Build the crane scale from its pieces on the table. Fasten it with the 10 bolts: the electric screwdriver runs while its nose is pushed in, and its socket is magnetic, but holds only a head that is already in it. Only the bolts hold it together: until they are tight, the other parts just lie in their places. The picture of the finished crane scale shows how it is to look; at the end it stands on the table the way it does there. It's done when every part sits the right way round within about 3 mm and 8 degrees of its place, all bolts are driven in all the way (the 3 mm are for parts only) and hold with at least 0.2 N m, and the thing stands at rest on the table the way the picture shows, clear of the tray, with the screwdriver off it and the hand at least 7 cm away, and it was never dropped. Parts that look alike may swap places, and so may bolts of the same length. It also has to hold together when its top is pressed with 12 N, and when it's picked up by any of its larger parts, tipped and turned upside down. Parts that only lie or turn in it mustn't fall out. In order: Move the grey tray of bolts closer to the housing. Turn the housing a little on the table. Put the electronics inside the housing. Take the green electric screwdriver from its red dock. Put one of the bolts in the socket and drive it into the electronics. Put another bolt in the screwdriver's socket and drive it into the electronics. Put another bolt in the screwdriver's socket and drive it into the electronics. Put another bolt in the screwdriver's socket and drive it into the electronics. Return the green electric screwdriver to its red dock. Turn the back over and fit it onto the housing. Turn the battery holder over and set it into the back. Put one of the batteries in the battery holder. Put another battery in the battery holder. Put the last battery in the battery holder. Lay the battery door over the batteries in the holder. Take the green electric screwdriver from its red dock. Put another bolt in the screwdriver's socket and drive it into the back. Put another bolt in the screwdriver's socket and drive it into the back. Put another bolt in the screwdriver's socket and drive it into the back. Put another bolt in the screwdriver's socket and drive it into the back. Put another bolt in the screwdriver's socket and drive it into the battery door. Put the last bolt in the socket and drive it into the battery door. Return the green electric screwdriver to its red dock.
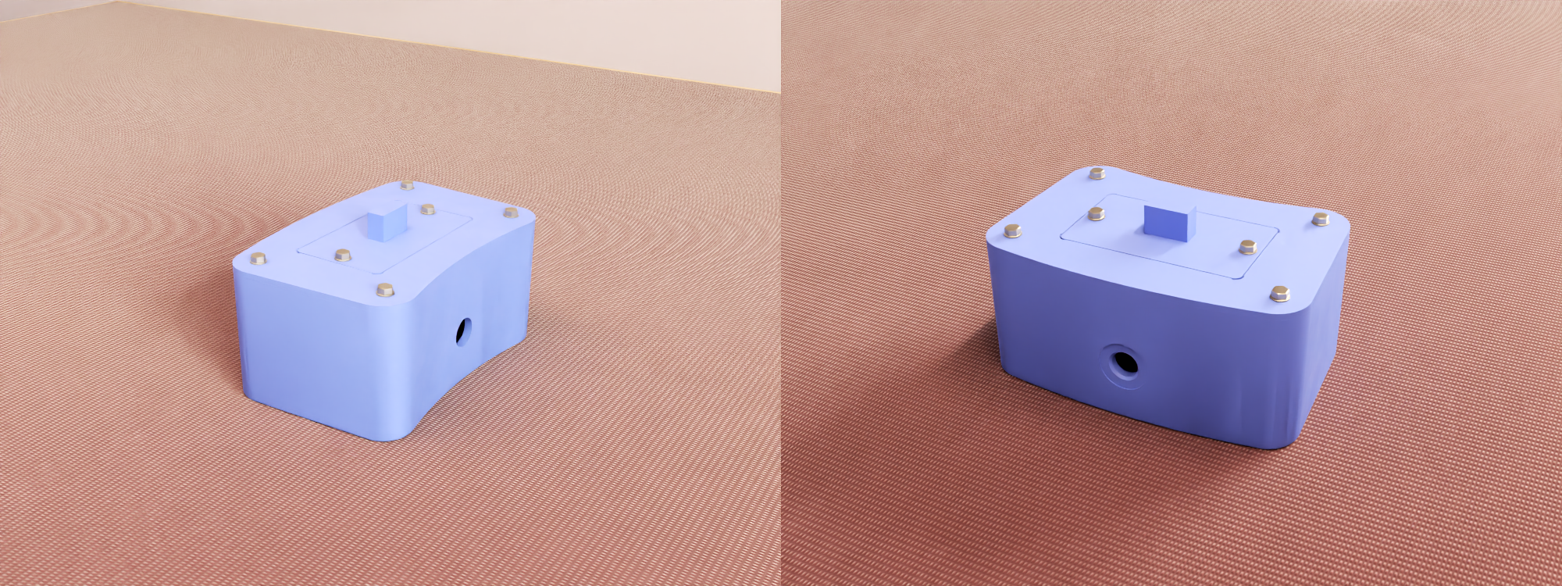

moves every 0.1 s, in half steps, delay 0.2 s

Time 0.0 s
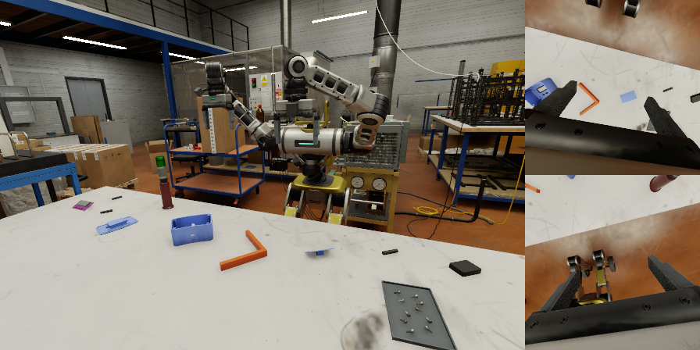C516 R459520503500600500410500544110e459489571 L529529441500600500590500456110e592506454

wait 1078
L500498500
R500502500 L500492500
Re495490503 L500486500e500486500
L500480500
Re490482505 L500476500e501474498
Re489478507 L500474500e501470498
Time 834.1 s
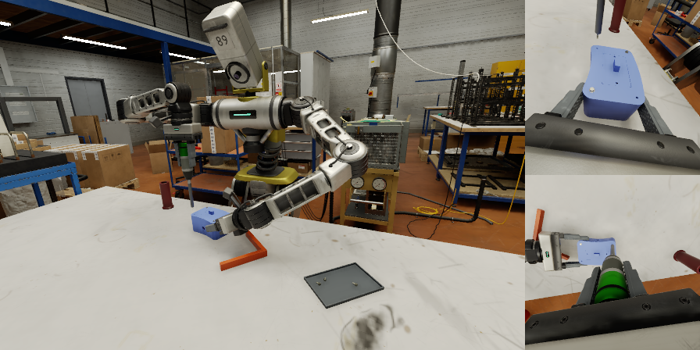C516 R442542440500600499409500541034e384498481 L464590433437542565571499570081e562536414

hold
hold
hold
hold
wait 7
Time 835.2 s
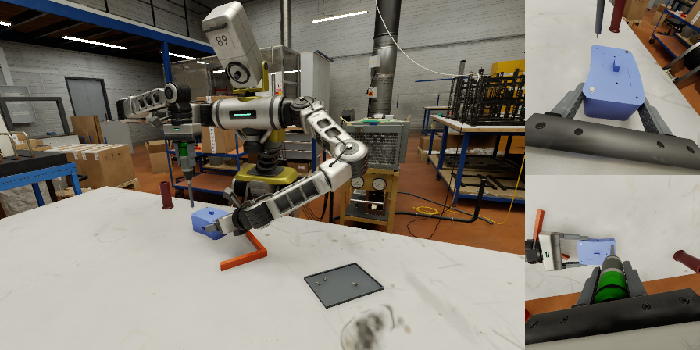C516 R442542440500600499409500541034e384498481 L464590433437542565571499570081e562536414

hold
hold
hold
hold
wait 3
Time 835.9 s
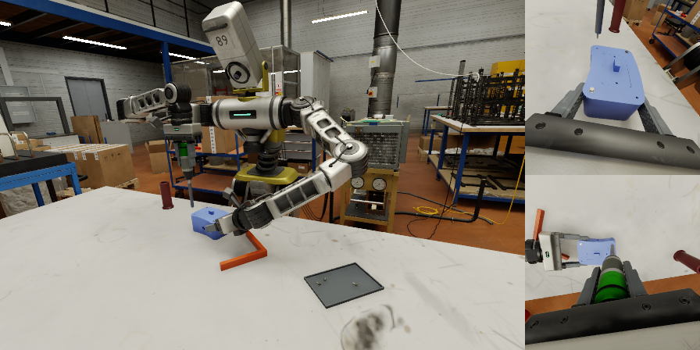C516 R442542440500600499409500541034e384498481 L464590433437542565571499570081e562536414

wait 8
R500500500
R500504500 L500502500
R503510500 L500504500
R504516498
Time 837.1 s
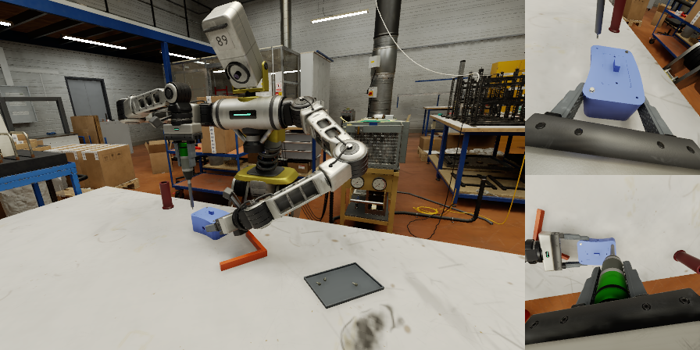C516 R442542440500600499409500541034e384499481 L464590433437542565571499570081e562536414

R504516498 L499506502
R503510500
hold
hold
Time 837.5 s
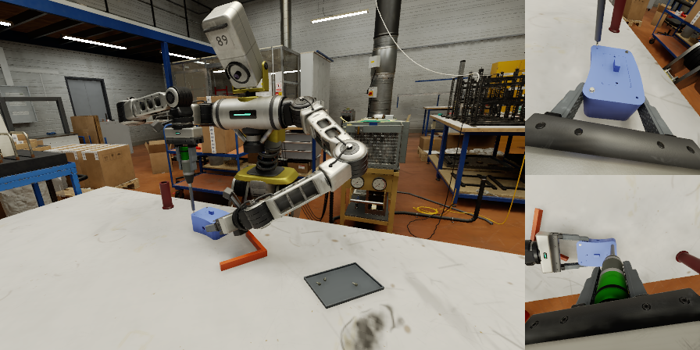C516 R443546440500600499409500541034e384500481 L464590433437542565571499570081e562536414

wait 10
R497500500
R497498500
hold
hold
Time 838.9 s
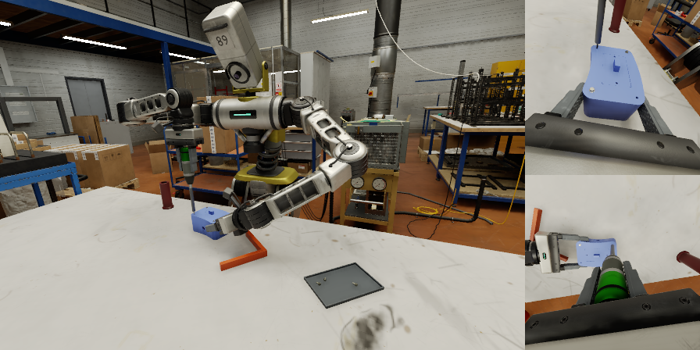C516 R443546440500600499409500541034e384500481 L464590433437542565571499570081e562536414

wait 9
R500500500
R500504500
R498506499
R498506499
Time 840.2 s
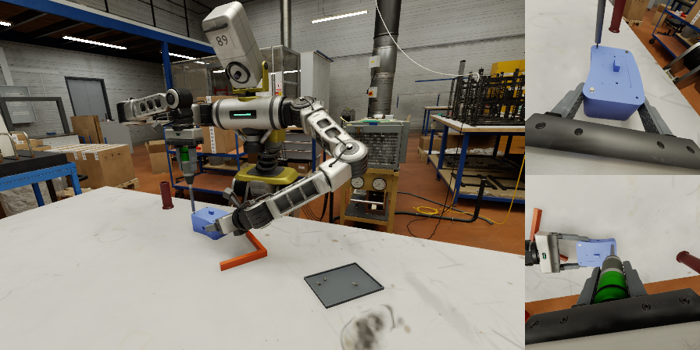C516 R443546440500600499409500541034e384501481 L464590433437542565571499570081e562536414

R500506500
R500506500
hold
R498504499
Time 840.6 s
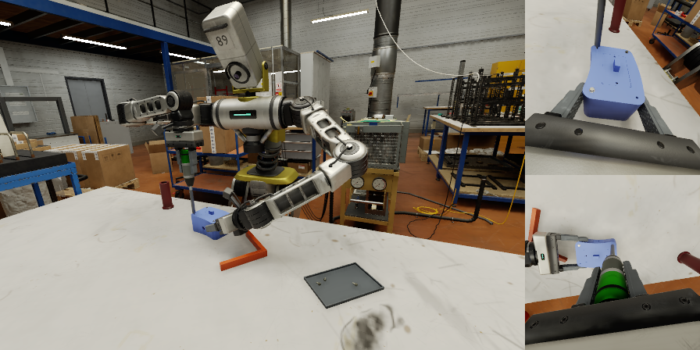C516 R443548440500600499409500541034e384501481 L464590433437542565571499570081e562536414

R498506499
R500508500
hold
R500506500
R498508499
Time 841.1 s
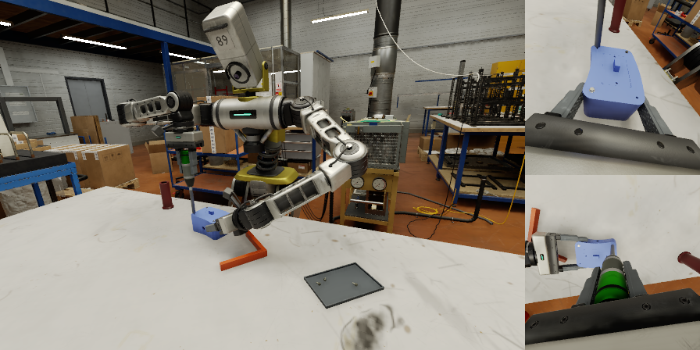C516 R443548440500600499409500541034e384502481 L464590433437542565571499570081e562536414

hold
hold
hold
hold
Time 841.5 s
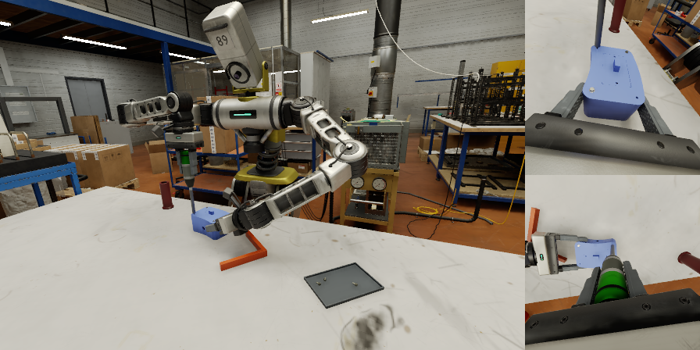C516 R443548440500600499409500541034e384502481 L464590433437542565571499570081e562536414

R500508500
hold
hold
hold
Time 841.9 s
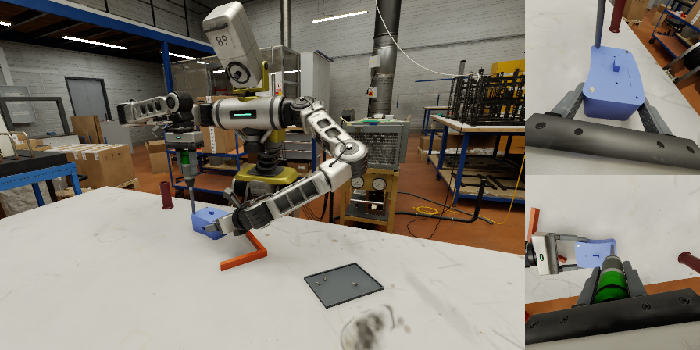C516 R443548440500600499409500541034e384502481 L464590433437542565571499570081e562536414

hold
R498508499
hold
hold
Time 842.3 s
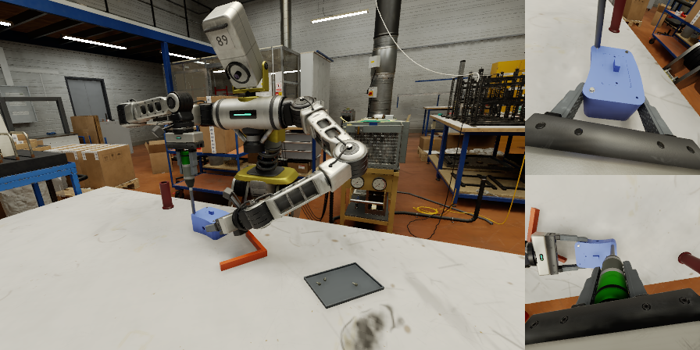C516 R443549440500600499409500541034e384502481 L464590433437542565571499570081e562536414

hold
R500508500
hold
hold
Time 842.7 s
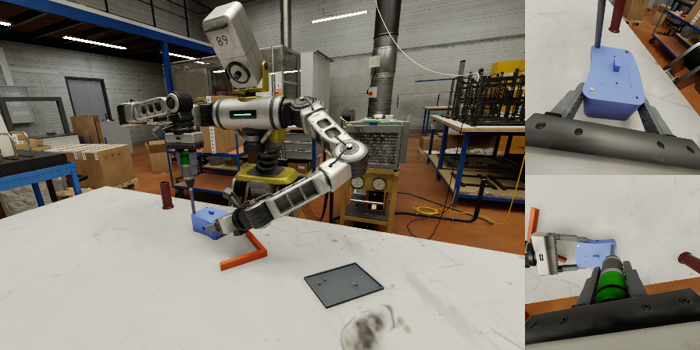C516 R443549440500600499409500541034e384502481 L464590433437542565571499570081e562536414

hold
hold
R498508499
hold
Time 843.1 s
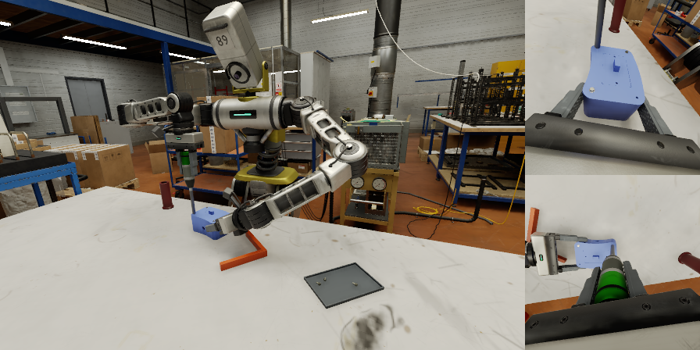C516 R443549440499600499409500541034e384502481 L464590433437542565571499570081e562536414

hold
hold
R500508500
hold
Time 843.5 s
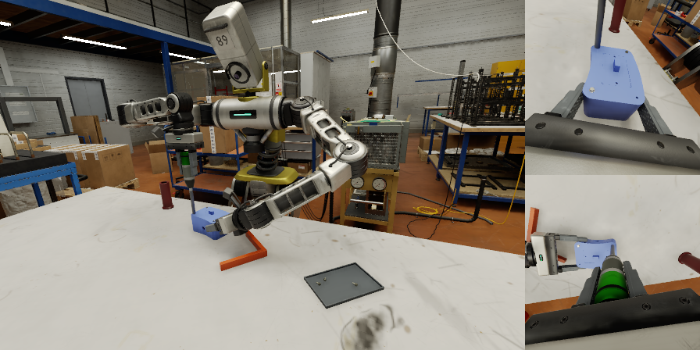C516 R443549440500600499409500541034e384502481 L464590433437542565571499570081e562536414

hold
hold
hold
R498508499
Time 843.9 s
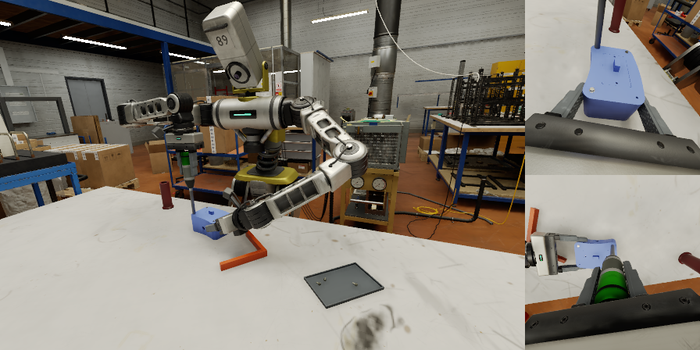C516 R443549440500600499409500541034e384502481 L464590433437542565571499570081e562536414

hold
hold
hold
hold
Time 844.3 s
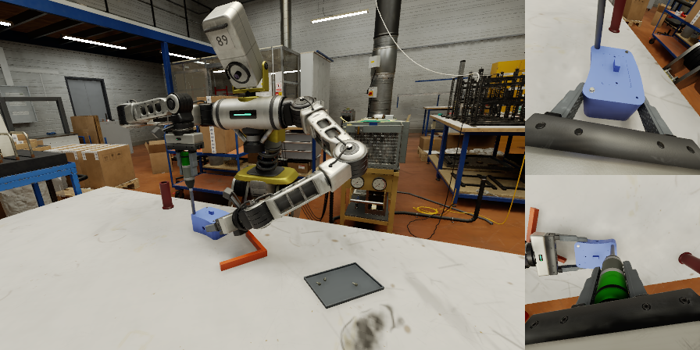C516 R442549440500600499409500541034e384502481 L464590433437542565571499570081e562536414

hold
hold
hold
hold
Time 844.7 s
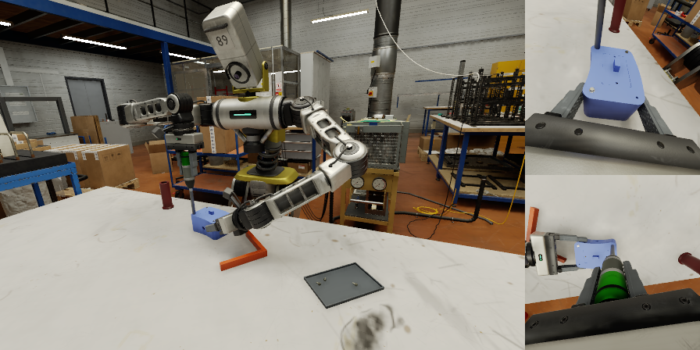C516 R443549440500600499409500541034e384502481 L464590433437542565571499570081e562536414

Re506568492
Le498498499
hold
hold
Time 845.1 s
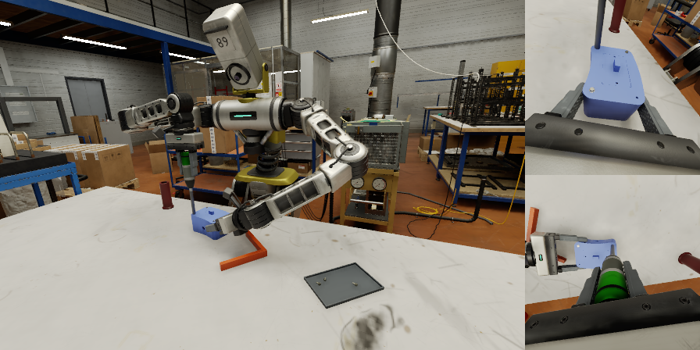C516 R443549440499600499409500541034e385510480 L464590433437542565571499570081e562537413

hold
hold
hold
hold
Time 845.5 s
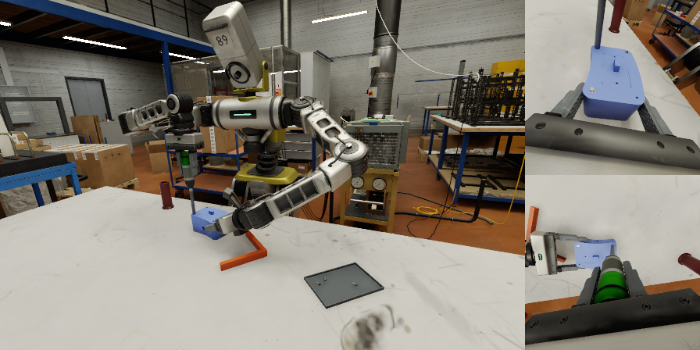C516 R443549440500600499409500541034e384509480 L464590433437542565571499570081e562536413

hold
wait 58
R500500500
R498488499
R498472499e499468502
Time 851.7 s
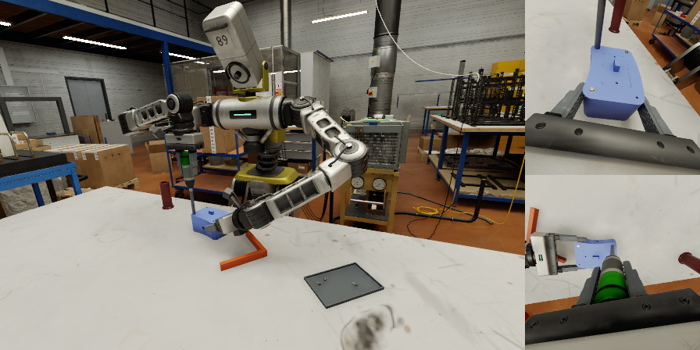C516 R443549440500600499409500541034e384509480 L464590433437542565571499570081e562536413

R497454500e497448503 Le499502502
R499456502e499448504
R500472500 L500506500498500499519
Re502480501
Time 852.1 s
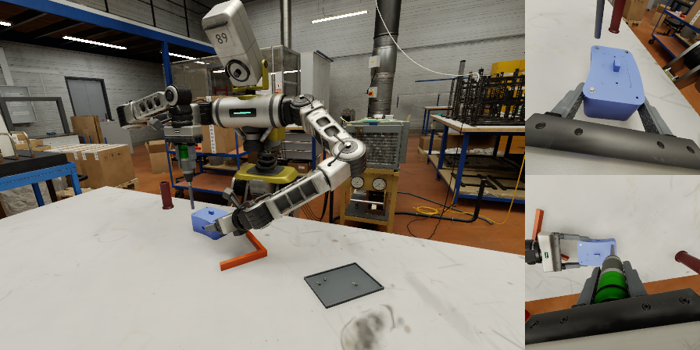C516 R442542440499600499409500541034e384501481 L464590433437542565572499570081e562536413

R500494500
hold
hold
L501498498
